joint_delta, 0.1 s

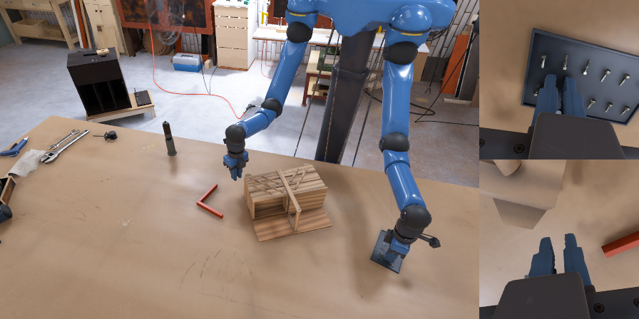R joints -5 37 70 0 -107 -69, 641 -169 77, 0 -1 -100, 96 -28 0, 15. L joints 26 42 51 0 -94 -111, 608 473 20, 0 0 -100, -100 -9 0, 9. Torso joints 604. Base. Camera 1336 359 948, -60 -44 -67, -58 81 -1

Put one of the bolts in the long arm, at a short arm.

R500500501500500500500 L498500489498512502501 B500500500
